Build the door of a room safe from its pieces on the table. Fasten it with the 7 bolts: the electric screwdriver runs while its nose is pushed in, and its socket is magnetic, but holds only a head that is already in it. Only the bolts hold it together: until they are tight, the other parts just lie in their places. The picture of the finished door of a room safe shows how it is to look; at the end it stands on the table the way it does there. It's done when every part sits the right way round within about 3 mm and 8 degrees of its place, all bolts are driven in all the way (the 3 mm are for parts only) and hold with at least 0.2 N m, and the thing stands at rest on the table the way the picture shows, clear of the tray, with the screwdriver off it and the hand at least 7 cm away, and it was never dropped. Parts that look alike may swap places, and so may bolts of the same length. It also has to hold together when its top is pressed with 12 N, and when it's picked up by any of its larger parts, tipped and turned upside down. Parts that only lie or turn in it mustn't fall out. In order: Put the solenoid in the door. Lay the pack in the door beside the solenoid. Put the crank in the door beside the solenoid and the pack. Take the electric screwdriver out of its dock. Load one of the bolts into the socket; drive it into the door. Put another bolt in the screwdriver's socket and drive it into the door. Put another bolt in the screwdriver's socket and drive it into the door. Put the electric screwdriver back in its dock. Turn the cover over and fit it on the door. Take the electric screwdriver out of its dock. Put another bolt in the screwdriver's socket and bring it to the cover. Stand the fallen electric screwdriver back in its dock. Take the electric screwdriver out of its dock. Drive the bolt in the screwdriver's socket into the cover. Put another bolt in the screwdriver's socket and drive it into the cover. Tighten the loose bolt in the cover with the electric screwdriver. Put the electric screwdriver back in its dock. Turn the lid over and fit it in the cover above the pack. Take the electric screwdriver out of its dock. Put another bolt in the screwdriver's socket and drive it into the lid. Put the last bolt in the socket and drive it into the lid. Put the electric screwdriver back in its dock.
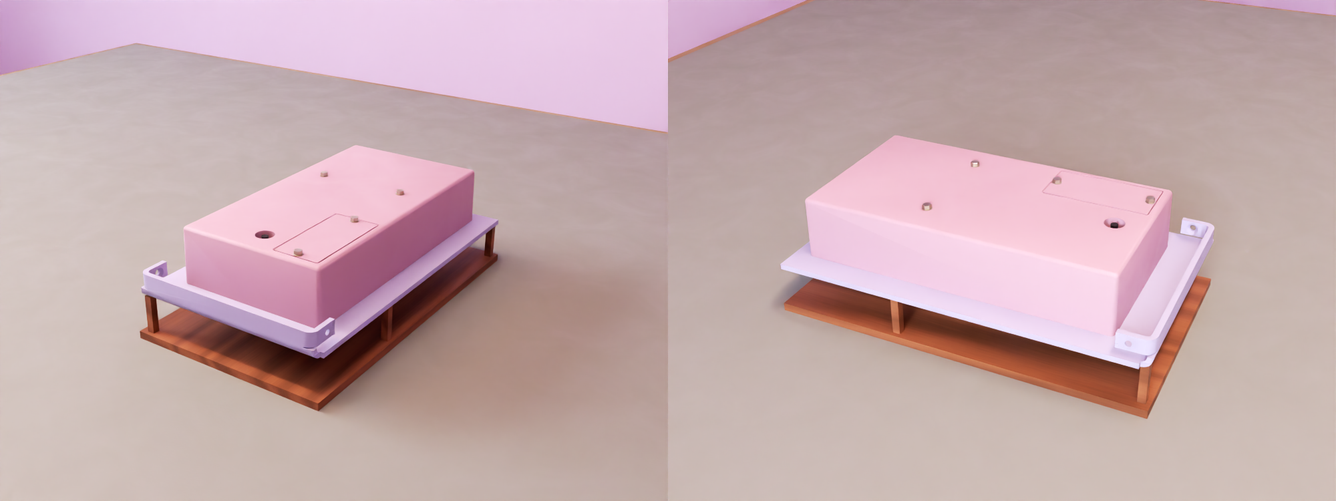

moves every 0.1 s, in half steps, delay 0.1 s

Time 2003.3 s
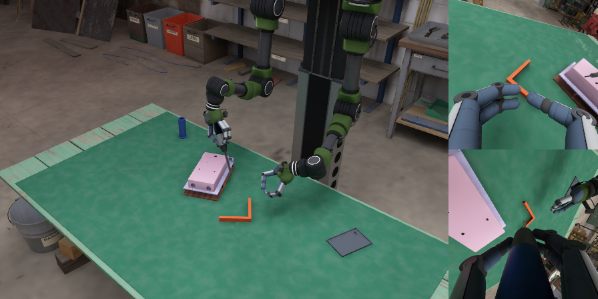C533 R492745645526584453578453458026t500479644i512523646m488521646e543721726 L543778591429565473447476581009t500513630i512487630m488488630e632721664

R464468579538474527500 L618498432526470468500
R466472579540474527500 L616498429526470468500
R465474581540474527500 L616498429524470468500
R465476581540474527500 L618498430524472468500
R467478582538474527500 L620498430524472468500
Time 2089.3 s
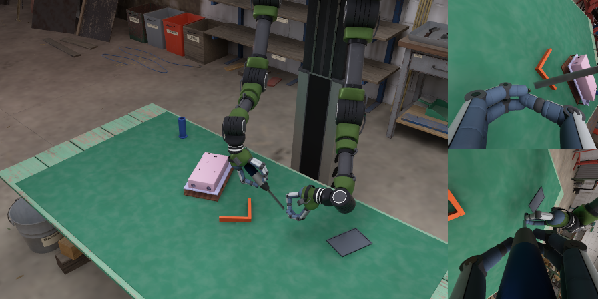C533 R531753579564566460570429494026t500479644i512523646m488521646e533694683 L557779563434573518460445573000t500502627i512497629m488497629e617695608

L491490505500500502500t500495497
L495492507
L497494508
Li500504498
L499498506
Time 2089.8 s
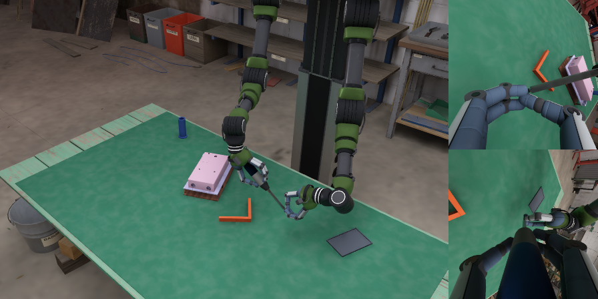C533 R531753579564566460570429494026t500479644i512523646m488521646e533694683 L555778563434573518460445573000t500503627i512497629m488497629e616696608

L499500506m500505498
Lm500504498
L499498506497502495500t500496497i500503498
L499496504491502492500
L499496504484504487500
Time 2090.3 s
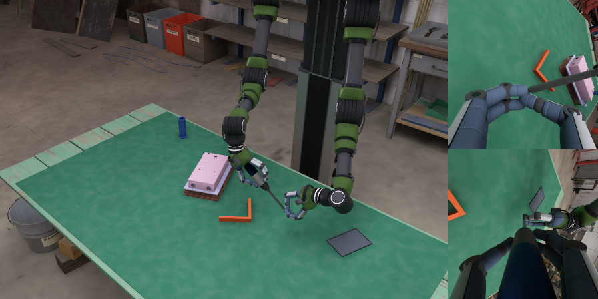C533 R531753579564566460570429494026t500479644i512523646m488521646e533694683 L555778564436575517459448575000t500503627i512498629m488497630e616696610

L501494504479504482500
L501492504477506480500
L504492503479506480500
L502494502484504485500
R500496502
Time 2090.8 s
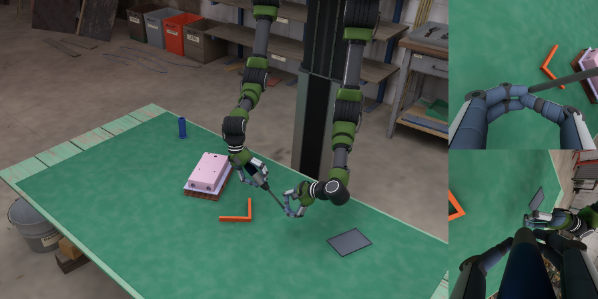C533 R531753579564566460570429494026t500479644i512523646m488521646e533694683 L555778564445583510457462582000t500503627i512498629m488497630e617701619

hold
L502498502498500500500
hold
hold
hold
hold
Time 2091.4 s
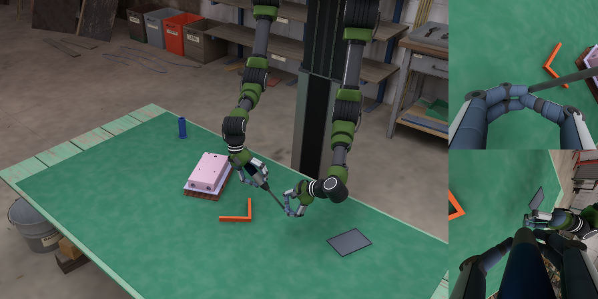C533 R531753579564566460570429494026t500479644i512523646m488521646e533694682 L556778563446584508456464583000t500503627i512498629m488497630e617702620

hold
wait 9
L500496502498498502500
L500496502493494503500
L499498504491490506500
L499498504488488508500
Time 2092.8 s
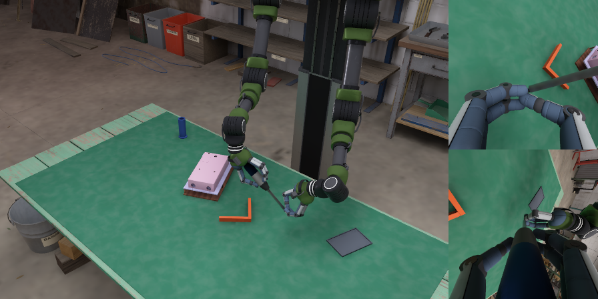C533 R531753578564566460570429494026t500479644i512523646m488521646e533694682 L556778563445583504455466582000t500503627i512498629m488497630e618703622

L499498506486486510500
L499498506484486511500
L499498506484484511500
L499498504484484511500
L499498504484484511500
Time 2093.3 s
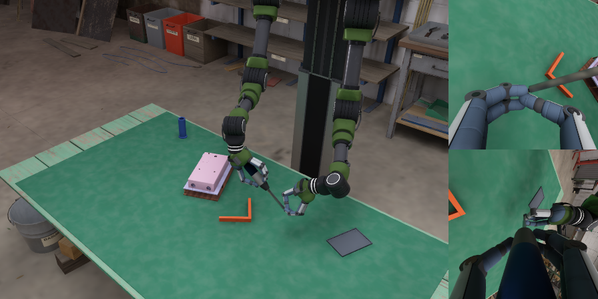C533 R530753579564566460570429494026t500479644i512523646m488521646e533694682 L555778563439579490449471581000t500503627i512498629m488497630e621706631

L499500504484484511500
L499500504484484511500
L501500506484484511500
L501498506486486510500
L501498504488488508500
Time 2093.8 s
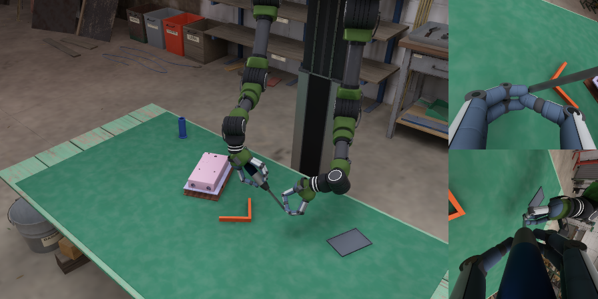C533 R531753579564566460570429494026t500479644i512523646m488521646e533694682 L555778563436573477443474578000t500503627i512498629m488497630e623708639

L499498504491492506500
L500498502493494505500
hold
hold
hold
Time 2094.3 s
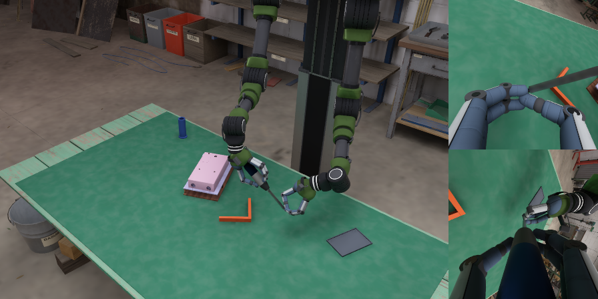C533 R531753579564566460570429494026t500479644i512523646m488521646e533694682 L555778563435570471440476577000t500503627i512498629m488497630e624709642

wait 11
L500498502498498502500
hold
L499498504493494505500
L499498504491490506500
L499498506488488510500
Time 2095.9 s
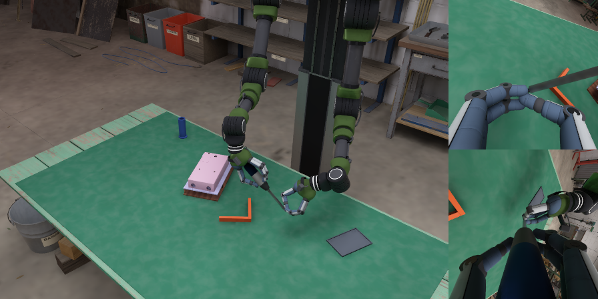C533 R531753578564566460570429494026t500479644i512523646m488521646e533694682 L555778563434568468439477576000t500503627i512498629m488497630e625709644

L499498504486486510500
L499498504484484511500
L499498504484484511500
L497498504484484511500
L497498504484484511500
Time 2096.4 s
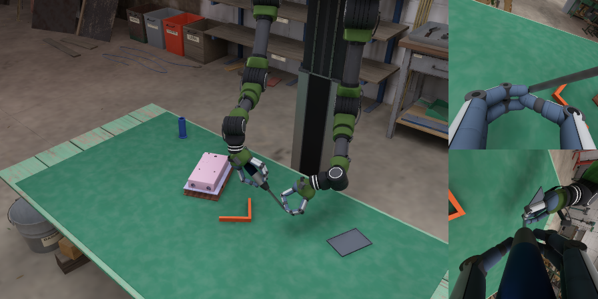C533 R531753579564566460570429494026t500479644i512523646m488521646e533694682 L555778563433560456434479572000t500503627i512498629m488497630e626710650

L497498504484484511500
L499500504484484511500
L499500504484486509500
L501500504486486510500
Rt500519492 L501500504488488508500
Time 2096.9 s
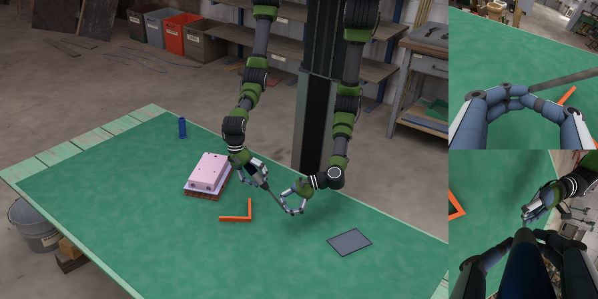C533 R530753579564566460570429494026t500479644i512523646m488521646e533694682 L554778563435550443428481567000t500503627i512498629m488497630e628710654

L501498504
hold
L500496502498498502500
hold
hold
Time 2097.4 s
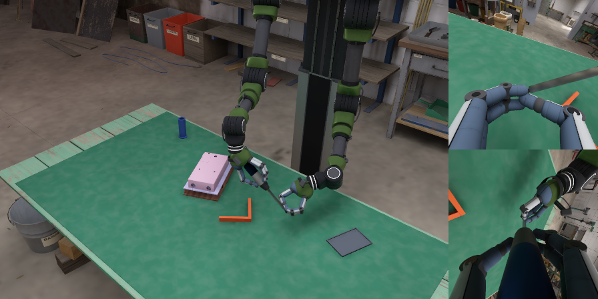C533 R531753579564566460570429494026t500479644i512523646m488521646e533694682 L555778563436546439426481564000t500503627i512498629m488497630e628710655

hold
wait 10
L499498504498498502500
L499498504495494503500
L499498504491492505500
L499498504488488508500
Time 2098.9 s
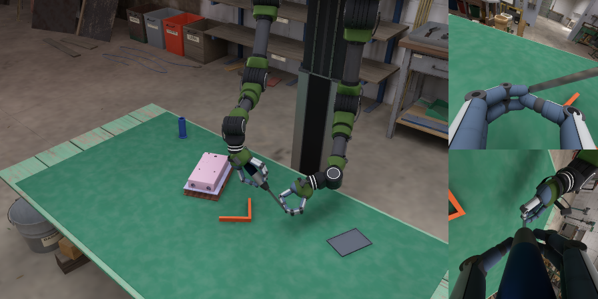C533 R530753579564566460570429494026t500479644i512523646m488521646e533694682 L554778563436544437425482563000t500503627i512498629m488497630e628710656

L499500504486488510500
L499500504486486512500
L499500504486484512500
L499500504484484511500
L497500504484484509500
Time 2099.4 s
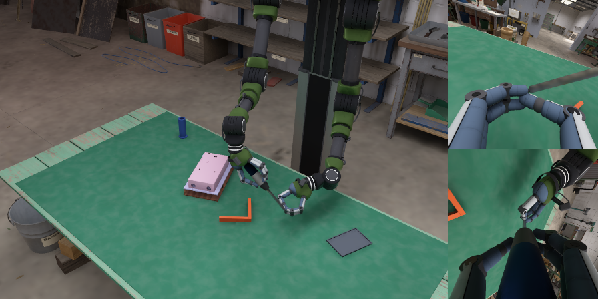C533 R530753579564566460570429494026t500479644i512523646m488521646e533694682 L554778562440533427420482557000t500502627i512498629m488497630e628710657

L499500504484484509500
L500500502484484509500
L500500502486484512500
L500500502486486510500
L500500502488486508500
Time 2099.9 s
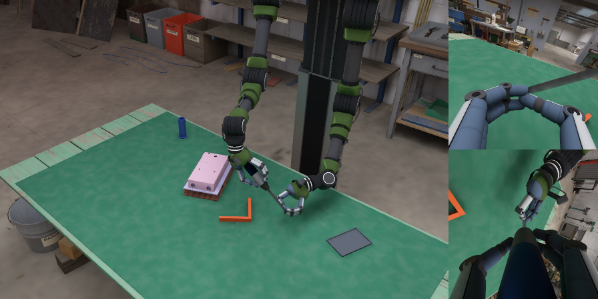C533 R531753579564566460570429494026t500479644i512523646m488521646e533694682 L554778562446522419416481551000t500503627i512498629m488497630e627710655

L500500502491490506500
L502500502493492505500
hold
L501498504
hold
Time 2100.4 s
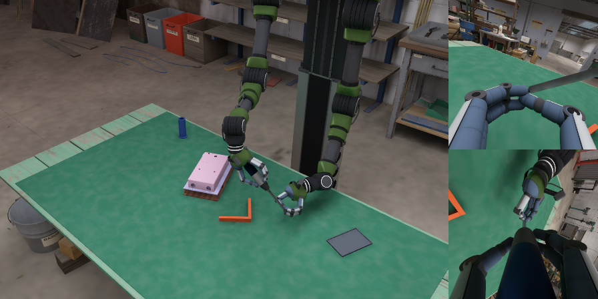C533 R531753579564566460570429494026t500479644i512523646m488521646e533694682 L554778562450516415414481547000t500503627i512498629m488497630e626710653

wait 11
Ri500483495
L500498502500502500500
L500498502502504498500
L500496502505506497500
L499496504509510494500
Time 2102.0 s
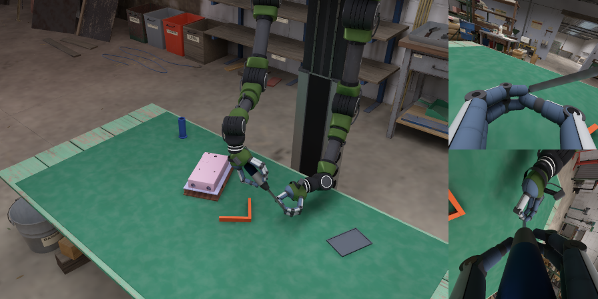C533 R531753579564566460570429495026t500479644i512523646m488521646e533694682 L554778562450516415414481547000t500503627i512498629m488497630e627710654

L499496504512512492500
L502496502514514490500
L502496502514514488500
L502496502514516488500
L502496502514516488500
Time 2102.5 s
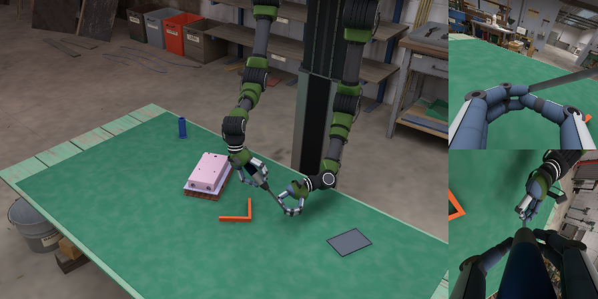C533 R530753579564566460570429495026t500479644i512523646m488521646e533694682 L554778562444526421417482553000t500502627i512498629m488497630e628710656

L502496502514516488500
L502496502514516488500
L502496502516516489500
L502496502514514488500
L502496502514514490500
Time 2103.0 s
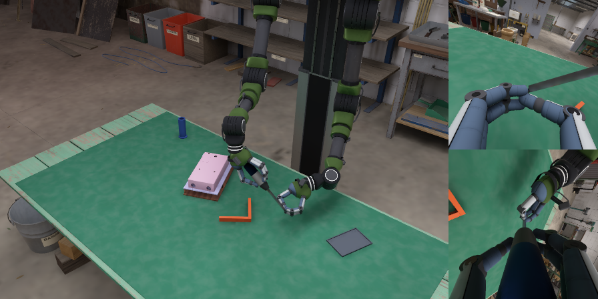C533 R530753579564566460570428495026t500479644i512523646m488521646e533694682 L554778563438538431422482560000t500502627i512498629m488497630e628710656

L502496502512510492500
L502496502509508494500
hold
hold
hold
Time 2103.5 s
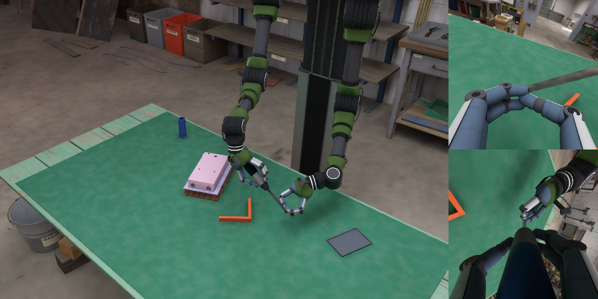C533 R530753579564566460570428495026t500479644i512523646m488521646e533694682 L554778563436546438425481564000t500502627i512498629m488497630e628710655

hold
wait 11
L500498502500502498500
L500498502502504498500
L500496502507508495500
L502496502509510494500
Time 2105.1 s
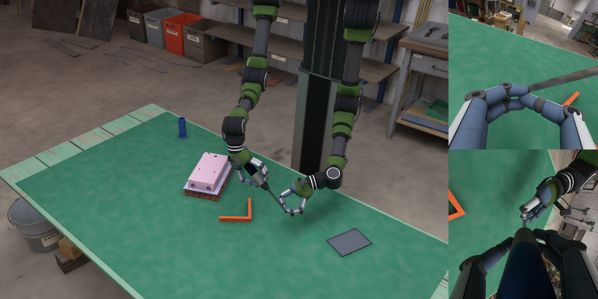C533 R530753579564566460570428495026t500479644i512523646m488521646e533694682 L554778563435547440426481565000t500502627i512498629m488497630e628710655

L502496500512512492500
L502496502514514490500
L500496502516516489500
Rm500487496 L501496504516516489500
L502496502516516489500
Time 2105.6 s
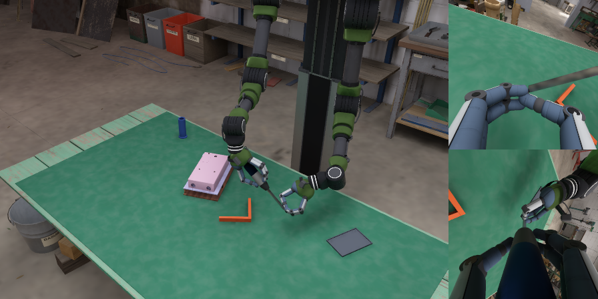C533 R530753579564566460570428495026t500479644i512523646m488521646e533694682 L554778563434556451431480570000t500502627i512498629m488497630e627710651

L502496502514516488500
L502496502514516488500
L502496502514516488500
L502496502514514488500
L502496502514514490500
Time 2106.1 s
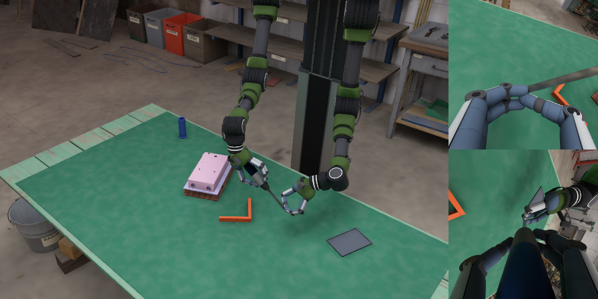C533 R531753579564565460570428495026t500479644i512523646m488521646e533694682 L555778563434566464437477575000t500502627i512498629m488497630e625709646

L500496502512510492500
L500496502507508495500
L500496502505504497500
hold
hold
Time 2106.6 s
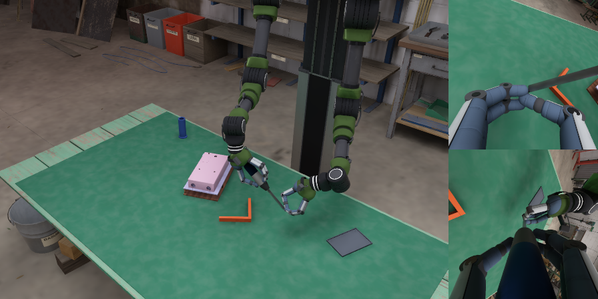C533 R531753579564566460570428495026t500479644i512523646m488521646e533694682 L555778563434570471440476576000t500502627i512498629m488497630e624709642

L499498504
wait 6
Ri500483494
L502498502
hold
L504500501
L504502499
L506502499
L506504499
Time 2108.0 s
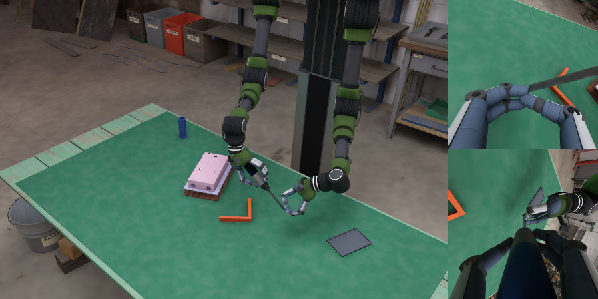C533 R531753579564566460570429494026t500479644i512523646m488521646e533694682 L555779563434570471440475576000t500502627i512498629m488497630e624709642

L506504499
L507506497
L507504497
L507502497
hold
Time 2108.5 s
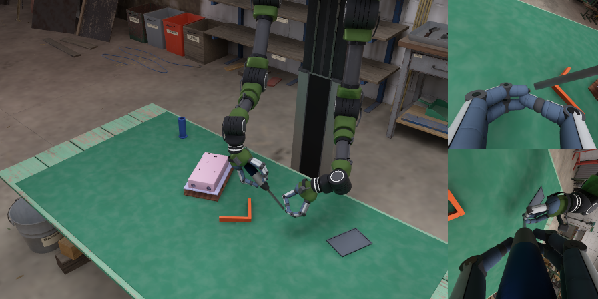C533 R531753579564566460570429494026t500479644i512523646m488521646e533694682 L557780562434570471440475576000t500502627i512498629m488497630e624709641

L502500502
hold
L499500504
hold
hold
L500498502
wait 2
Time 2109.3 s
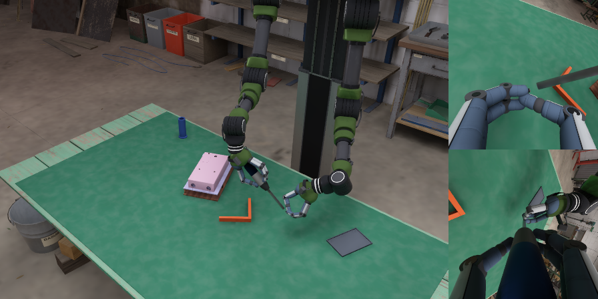C533 R531753579564566460570429494026t500479644i512523646m488521646e533694682 L557780562435570471440475576000t500502627i512498629m488497630e624709640

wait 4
L509492506500500498500
L523484508503498496500
L541484509506494491500
L555490508509488485500
L566500504514484480500
L572508496516482478500
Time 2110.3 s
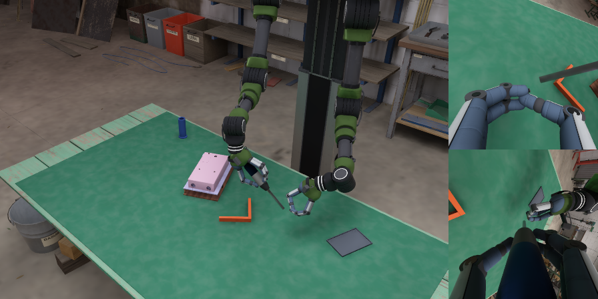C533 R531753579564566460570429495026t500479644i512523646m488521646e533694682 L563779563439574471436476573000t500502627i512498629m488497630e626709645

L576514495516482476500
L576516495516482476500
L578518496517482475500
L578518496516482476500
L578520496516482476500
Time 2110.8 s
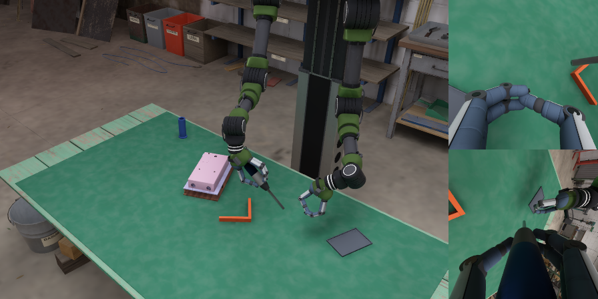C533 R531753578564566460570429494026t500479644i512523646m488521646e533694682 L578782561455585474425479562000t500502627i512498629m488497630e627710646

L576520495516482476500
L574520493517482475500
L572522493517482475500
L572524493517482475500
L572526495517482475500
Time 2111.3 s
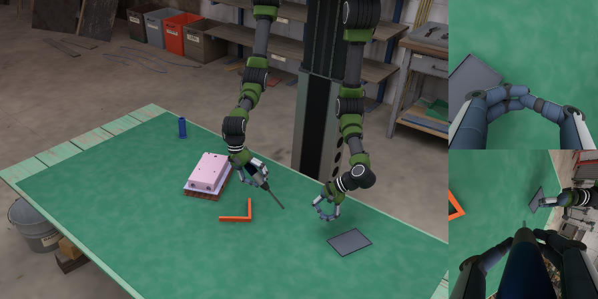C533 R531753579564566460570429494026t500479644i512523646m488521646e533694682 L593787560472594480415485551000t500502627i512498629m488497630e628709644

L574526493517482475500
L574524493516482476500
L575524491516482476500
L575526491516482476500
L573526489517482475500
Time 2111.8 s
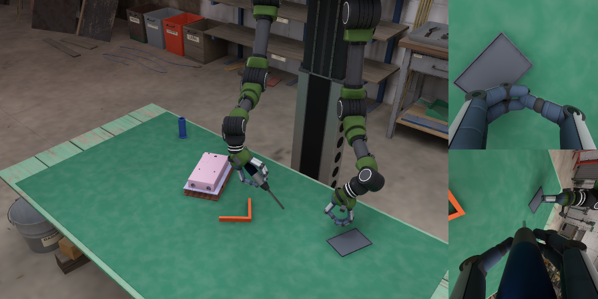C533 R531753579564566460570429494026t500479644i512523646m488521646e533694682 L608792558489599489408494539000t500502627i512498629m488497630e629708638

L571530490517482475500
L567532491516482476500
L562534495516484478500
L550534495513486482500
L535536496511490486500
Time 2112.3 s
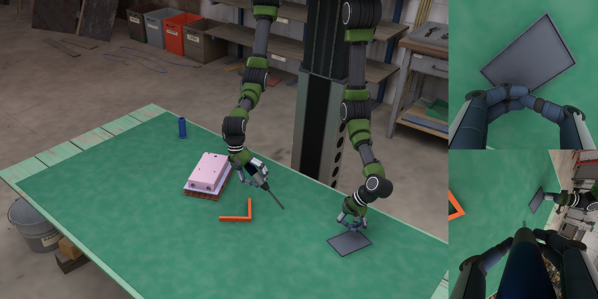C533 R531753579564566460570429494026t500479644i512523646m488521646e533694682 L622799556506600500404505528000t500502627i512498629m488497630e631706629

L520532500506492489500
L510526502
L504518503
hold
hold
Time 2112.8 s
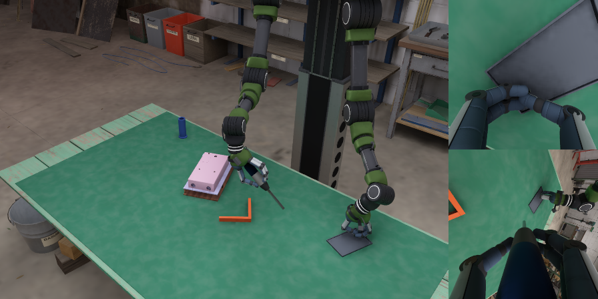C533 R531753579564566460570429494026t500479644i512523646m488521646e533694682 L626805556511599505403510524000t500502627i512498629m488497630e631704624

hold
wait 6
Lt500498498i500501499m500503498
Lt500503500i500496500m500497499
Lt500509502i500491502m500492501
Lt500510502i500490502m500491501
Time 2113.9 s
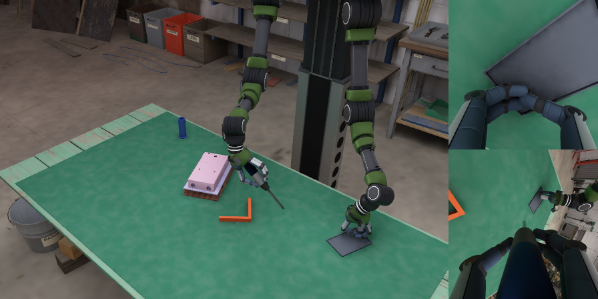C533 R531753579564566460570429494026t500479644i512523646m488521646e533694682 L626806556511599504403510524000t500506628i512495629m488494629e631704624

Lt500508502
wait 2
Lt500502501
Lt500502501
hold
L499490506t500502501
L497476508
L496462511t500502501
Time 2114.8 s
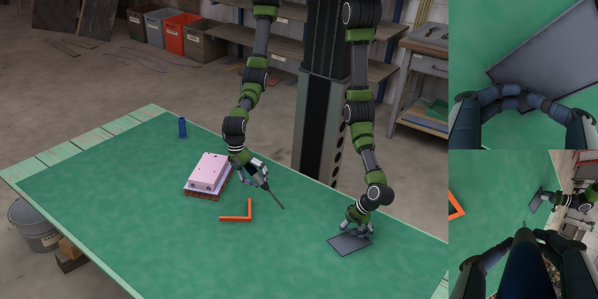C533 R531753579564566460570429494026t500479644i512523646m488521646e533694682 L626805556511599505403510524010t500514630i512488631m488487630e631705625

L497450516t500499500
L499450518t500499500
L499458516
L500470512
hold
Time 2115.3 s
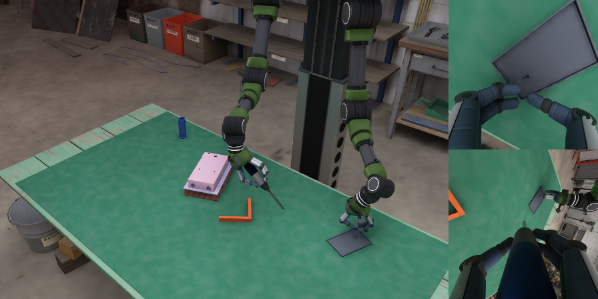C533 R531753579564566460570429495026t500479644i512523646m488521646e533694682 L625797558511599504403510524009t500514630i512488631m488487630e630707632

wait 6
L500498502
hold
hold
hold
hold
hold
L500494502
L502476502
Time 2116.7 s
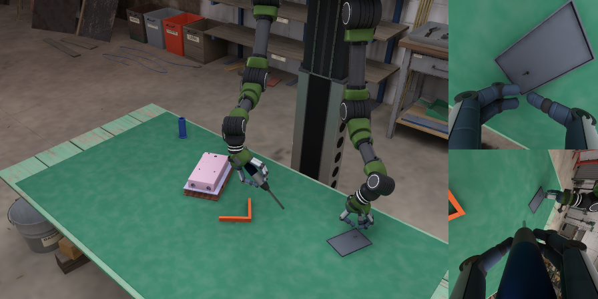C533 R531753579564566460570429494026t500479644i512523646m488521646e533694682 L625796559511599504403510524009t500514630i512488631m488487630e630707633

L502454502
L502434502
L500424502
L499430504
L499446504
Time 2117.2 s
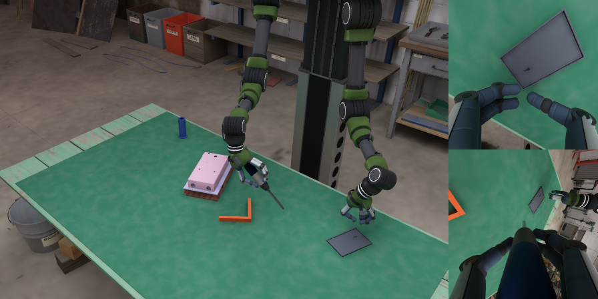C533 R531753579564566460570429495026t500479644i512523646m488521646e533694682 L625785558511599504403510524009t500514630i512488631m488487630e630708637

L499466504
hold
hold
hold
hold
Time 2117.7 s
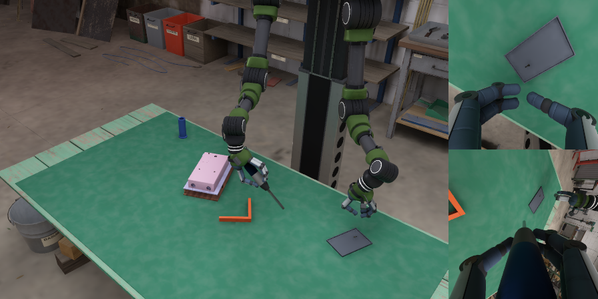C533 R531753579564566460570429494026t500479644i512523646m488521646e533694682 L625781559511599504403510524009t500514630i512488631m488487630e630708637

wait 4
R499500504 L502502502
R499514504e499514496 L502514502e501516496
R499532504e499532496 L502532502e501534496
R499550504e499552496 L500550502e501554496
R500554502e499560496 L500556502e501562496
R500550502e499554496 L500552502e500556498
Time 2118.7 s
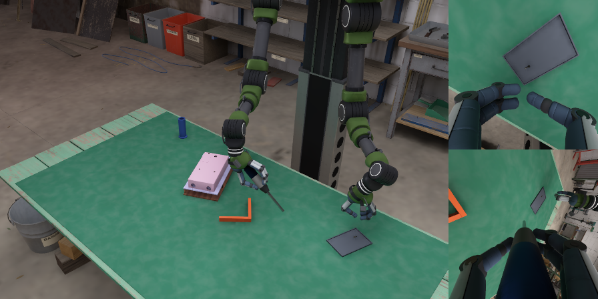C533 R531760579564566460570429494026t500479644i512523646m488521646e533700682 L625787559511599505403510524009t500514630i512488631m488487630e630714637

R500534502 L500536502
hold
hold
hold
hold
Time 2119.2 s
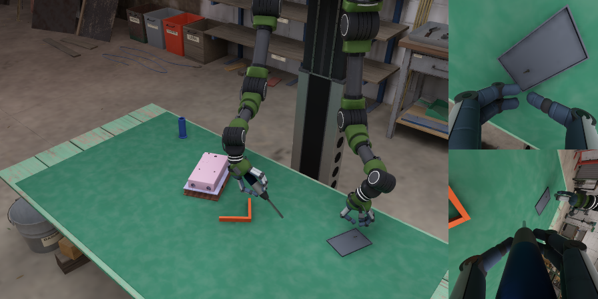C533 R531764578564566460570429495026t500479644i512523646m488521646e533704682 L625792558511599504403510524009t500514630i512488631m488487630e630719637

hold
hold
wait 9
L501504504
L501512504
L501516504
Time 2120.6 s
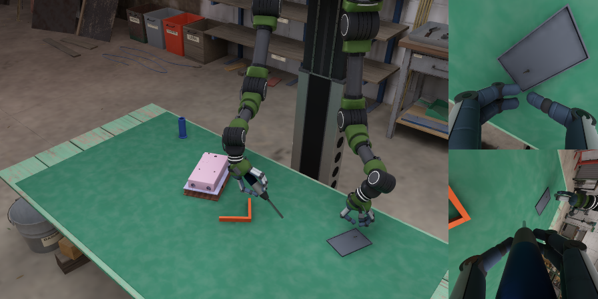C533 R531764578564566460570429494026t500479644i512523646m488521646e533704682 L625793559511599504403510524009t500514630i512488631m488487630e630719637

L501516504
L501512504
hold
hold
hold
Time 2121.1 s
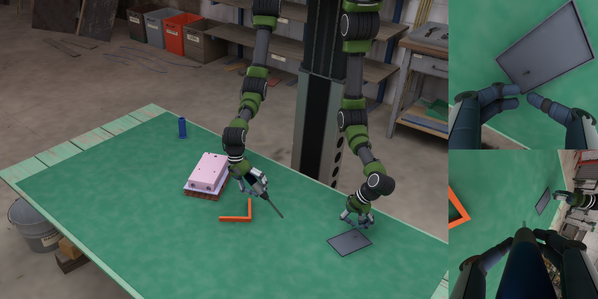C533 R531764578564566460570429494026t500479644i512523646m488521646e533704682 L625795559511599504403510524009t500514630i512488631m488487630e630719637

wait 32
Rm500488496
hold
hold
hold
hold
hold
hold
hold
hold
hold
hold
hold
hold
hold
hold
hold
hold
L500498502500502500500
L501506496500506500500
L502518488500510500500
L501530484500516500500
L501540484500520502500
L500540488500520502500
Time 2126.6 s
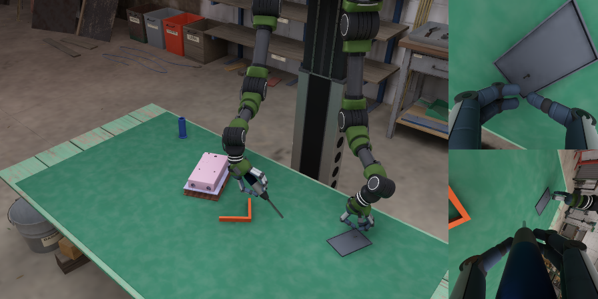C533 R531764578564566460570429494026t500479644i512523646m488521646e533704682 L625799557512599504405510529009t500514630i512488631m488487630e630718632

L501536494500516502500
L500528498
L500522502
hold
L499506504
